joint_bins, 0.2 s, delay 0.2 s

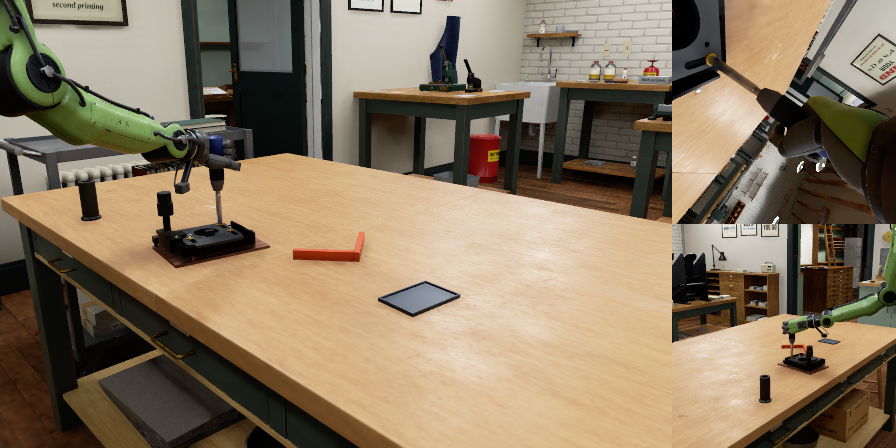R joints 2 11 68 7 -81, 575 -302 176, 76 -64 -14, 62 77 -16, 0, tips 36 61 104, 20 35 72, 5 33 72, -9 29 68. Torso joints 908. Base. Camera -475 -916 389, 89 34 -29, 36 -93 -1

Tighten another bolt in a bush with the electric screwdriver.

128 128 128 128 128 0 128 128 128 128 128 128 128 128 128 128 128 128 128 128 128 128
